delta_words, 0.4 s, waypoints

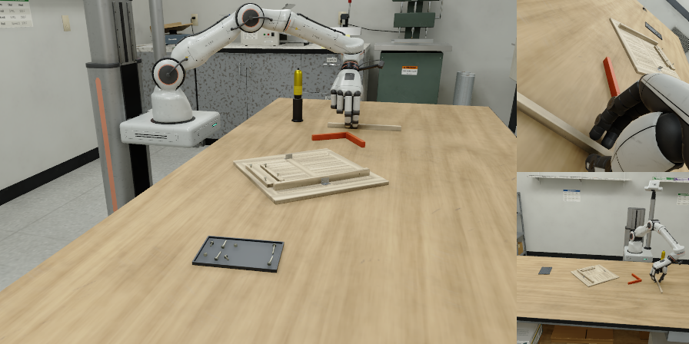R 342 383 1581, -1 100 -5, -26 -5 -96, 18, tips 22 47 177, 34 87 178, 9 85 178, -14 57 94, -30 55 84. Base. Camera 1167, 0 34 94, 100 1 0

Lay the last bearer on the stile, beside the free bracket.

R right 0 close 13t499506500i500493500m500491500r500500500l500500500 B500500500
